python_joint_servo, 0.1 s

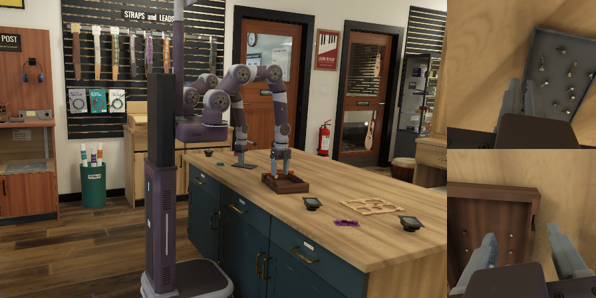R joints 6 40 34 96 2 10 78, 407 -225 101, 0 1 -100, -100 -6 0, 64. L joints 13 59 30 75 1 16 111, 462 278 33, 1 0 -100, 82 57 1, 8. Torso joints 792. Base. Camera -617 -1671 554, 43 88 -19, 90 -43 3
right.servo_j([0.112, 0.706, 0.592, 1.671, 0.039, 0.170, 1.362])
right.gripper.move(0.064)
left.servo_j([0.219, 1.024, 0.523, 1.304, 0.022, 0.278, 1.939])
left.gripper.move(0.008)
torso.move(0.792)
base.move(0.000, 0.000, 0.000)

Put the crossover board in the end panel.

right.servo_j([0.246, 0.726, 0.573, 1.640, 0.007, 0.194, 1.076])
left.servo_j([0.218, 0.962, 0.522, 1.345, 0.020, 0.302, 1.942])
left.gripper.move(0.009)
